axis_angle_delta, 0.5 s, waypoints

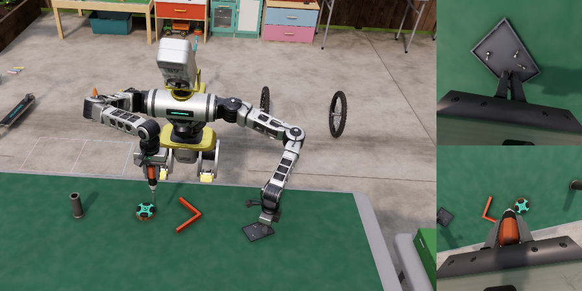R 470 -43 279, 0 0 -100, 0 -100 0, 31. L 444 407 15, 0 0 -100, -94 33 0, 8. Base. Camera 1525 248 1286, -78 -4 -62, -9 99 5

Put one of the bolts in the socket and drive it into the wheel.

right position: 0.0 0.0 0.1; gripper: 0.0
left position: 0.0 0.0 -0.1; gripper: 0.7
